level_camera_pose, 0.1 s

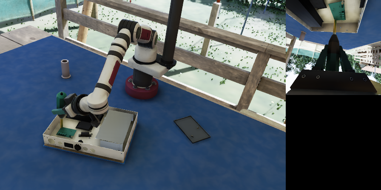R -250 625 744, -65 56 51, -53 14 -84, 34. Camera 768, 6 58 81, 100 -9 0
R438656436435556551447514416034

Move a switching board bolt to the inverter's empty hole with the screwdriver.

R436656438437561547447510416000
